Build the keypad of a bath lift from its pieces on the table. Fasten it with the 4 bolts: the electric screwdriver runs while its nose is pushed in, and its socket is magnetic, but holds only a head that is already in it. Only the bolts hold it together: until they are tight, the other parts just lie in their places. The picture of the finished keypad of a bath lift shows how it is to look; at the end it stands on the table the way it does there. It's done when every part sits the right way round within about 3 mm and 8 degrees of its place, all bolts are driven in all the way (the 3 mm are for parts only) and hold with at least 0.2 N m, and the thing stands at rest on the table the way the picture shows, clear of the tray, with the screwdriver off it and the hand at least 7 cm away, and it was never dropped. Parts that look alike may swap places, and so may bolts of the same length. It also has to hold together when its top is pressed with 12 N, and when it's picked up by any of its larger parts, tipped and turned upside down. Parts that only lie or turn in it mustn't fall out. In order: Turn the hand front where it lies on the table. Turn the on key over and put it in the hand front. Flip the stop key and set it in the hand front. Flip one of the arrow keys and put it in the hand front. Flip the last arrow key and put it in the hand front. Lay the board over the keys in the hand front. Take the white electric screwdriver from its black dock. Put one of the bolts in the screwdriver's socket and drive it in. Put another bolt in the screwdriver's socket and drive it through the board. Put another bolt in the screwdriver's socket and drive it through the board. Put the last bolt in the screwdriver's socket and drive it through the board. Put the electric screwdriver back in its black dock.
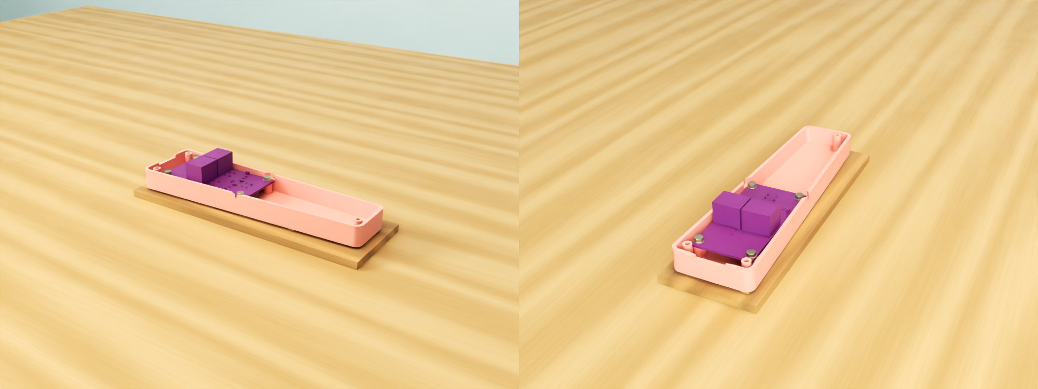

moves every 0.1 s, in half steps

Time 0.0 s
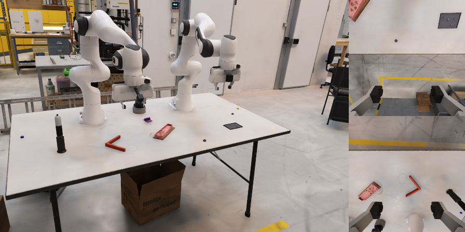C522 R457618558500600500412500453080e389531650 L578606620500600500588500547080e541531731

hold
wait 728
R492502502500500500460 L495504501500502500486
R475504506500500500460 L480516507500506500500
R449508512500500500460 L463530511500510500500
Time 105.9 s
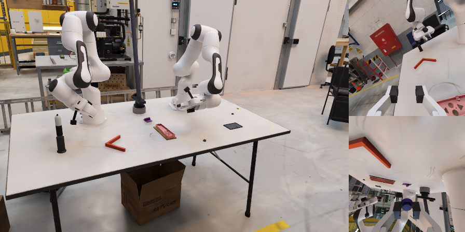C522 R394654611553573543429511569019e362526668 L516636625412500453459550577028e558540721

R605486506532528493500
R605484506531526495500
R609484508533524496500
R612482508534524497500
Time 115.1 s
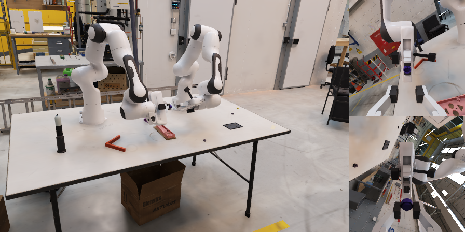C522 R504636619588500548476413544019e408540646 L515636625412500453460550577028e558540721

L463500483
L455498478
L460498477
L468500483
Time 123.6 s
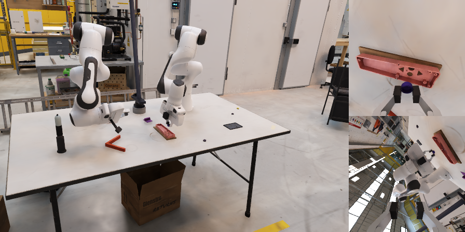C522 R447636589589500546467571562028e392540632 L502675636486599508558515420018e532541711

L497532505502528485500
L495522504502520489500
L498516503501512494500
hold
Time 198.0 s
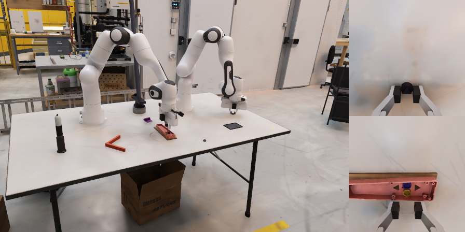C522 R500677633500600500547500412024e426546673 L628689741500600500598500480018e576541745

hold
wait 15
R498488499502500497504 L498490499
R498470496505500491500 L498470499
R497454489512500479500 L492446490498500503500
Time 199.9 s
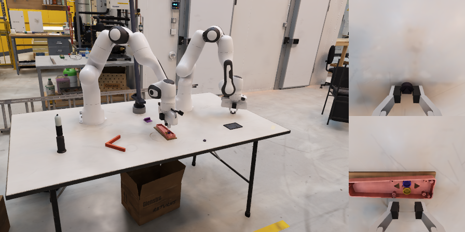C522 R500674633503600501547500412028e424544672 L628686741500600500598500480018e574539745

R495452481521500464500 L476430477494498510500
R491452472527500451500 L462424462492498518500
R488454470528500449500 L451432450489498526500
R485456470528500449500 L443446443486500531500
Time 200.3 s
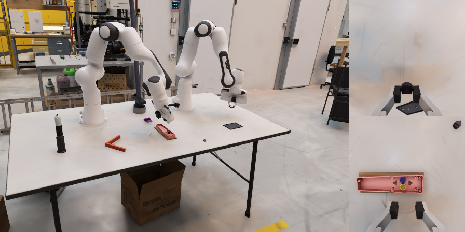C522 R499664628533593517548500412028e413538662 L621672734489599494598510481018e558530750

R486454473530500448500 L433460433482498538500
R487450474531502444500 L427470427480498542500
R488448472531500444500 L422476424478498545500
R488450472532500445500 L421478426478498545500
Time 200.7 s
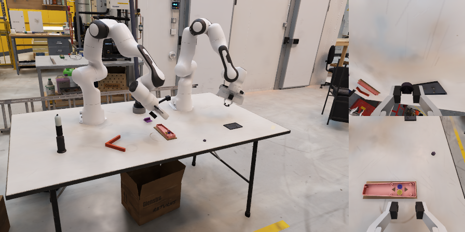C522 R497656623561572532547499412028e404534656 L608666722466593484593530480018e552528751

R488450470532500445500 L424476425478498545500
R487448471531500444500 L423478427478496545500
R485448470530500446500 L423478427478496545500
R486452473528498449500 L423480427478496545500
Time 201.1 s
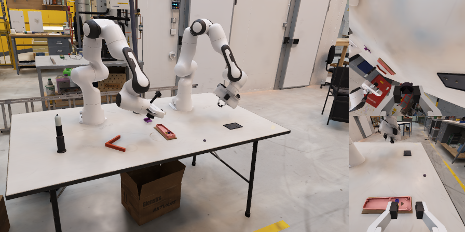C522 R494644617584531544547499412028e400534649 L590661704438572469578557475018e554529748

R486462476525498457500 L424480425480496542500
R489470480520500466500 L424480425483496541500
R492478486515500474500 L421478426487496539500
R495486492510500483500 L423476427490496536500
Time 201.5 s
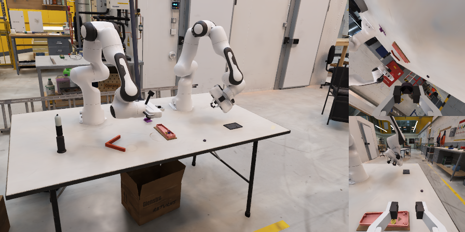C522 R492637613588503547547500412028e400537642 L574656689421548461560574469018e558532742

L423474427491494534500
R500498500 L423474427494494534500
L425478426496494530500
L425480426500496528500
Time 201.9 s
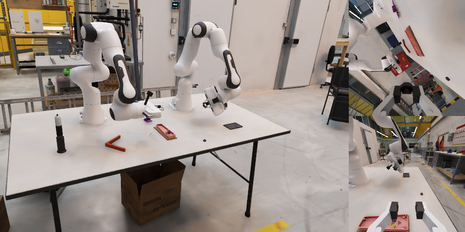C522 R492636612588499547547500412028e401538641 L558651674414527457543584468018e559533737

L424482428501496526500
L424482428504494525500
L424482428507494523500
L427480427509496519500
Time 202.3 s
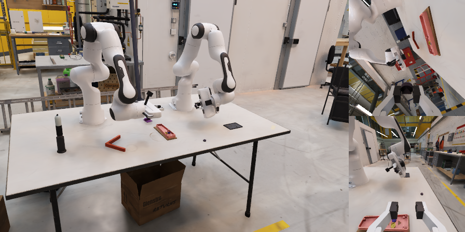C522 R492636612588499547547500412028e401538641 L545648660412515455530591471018e558535730

L425478426512496519500
L425478426513496517500
L423478427514496515500
L424478428517496515500
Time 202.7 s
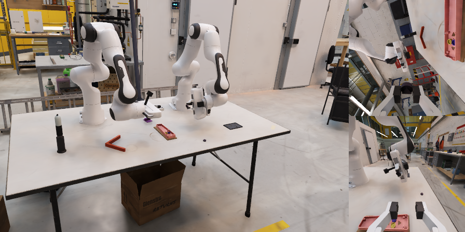C522 R492636612588499547547500412028e401538641 L528642643411507455517597481018e554536725

L424480428517496515500
L427482431517496515500e492510474
L428484432515496514500
L437484437513496513500
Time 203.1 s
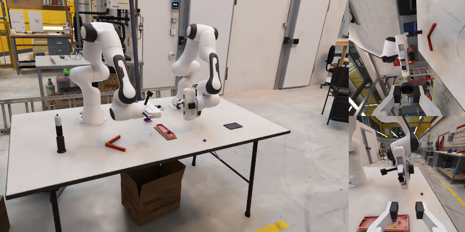C522 R492636612588499547547500412028e401538641 L513638629411503454507599493018e552538720

L447488448510498511500
L462490459509498508500
L472494469506498506500
L482496480504498505500
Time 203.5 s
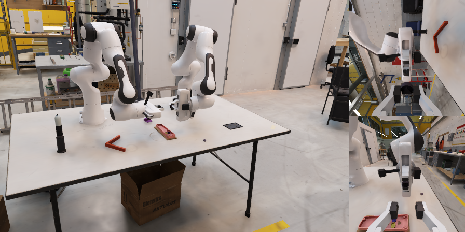C522 R492636612588499547547500412028e401538641 L504636620412501453501600499018e550541716

L491500492
hold
hold
hold
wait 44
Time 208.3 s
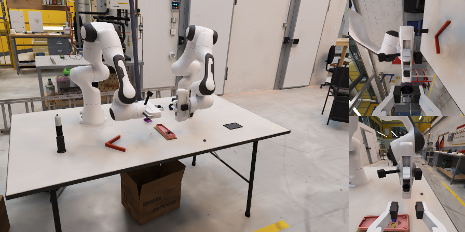C522 R492636612588499547547500412028e401538641 L503636619412500453500600500018e550541715

R510500506
R525502512
R536502521
R541502522502500501500
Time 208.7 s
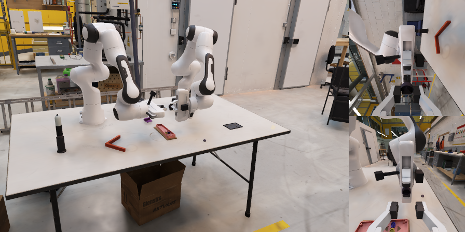C522 R497637615588499547547500412028e402539641 L503636619412500453500600500018e550541715

R535502519
R526500515
R517498510500500500500
R512498507
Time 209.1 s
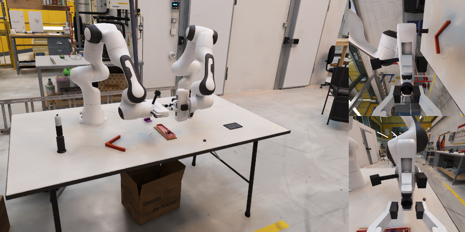C522 R502637618588499547547501412028e404539642 L503636619412500453500600500018e550541715

R507500504
hold
hold
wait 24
R500500500500500500472
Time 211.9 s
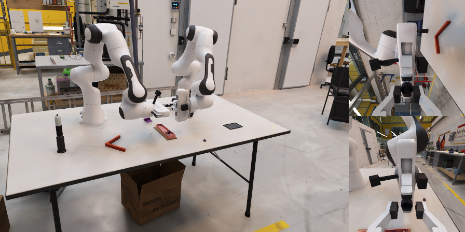C522 R503637619588499547547501412028e405539642 L503636619412500453500600500018e550541715

hold
hold
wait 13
L500500500500500500514
L500500500500500500511
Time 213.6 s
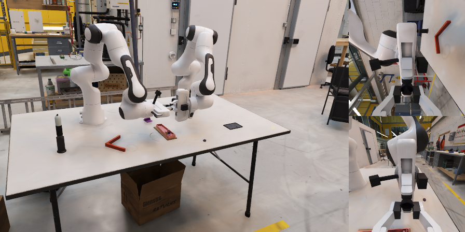C522 R503637619588499547547501412018e405539642 L503636619412500453500600500018e550541715

hold
hold
hold
hold
R495500497 L503500502
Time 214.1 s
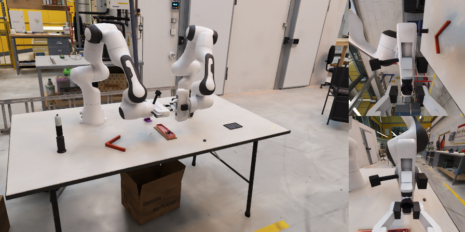C522 R503637619588499547547501412018e405539642 L503636619412500453500600500029e550541715

R481500489 L517500510
R468502483498500503500 L534502518499500497500
R462512485491502516500 L549506519499502490500
R468526495482502527500 L556514519498506480500
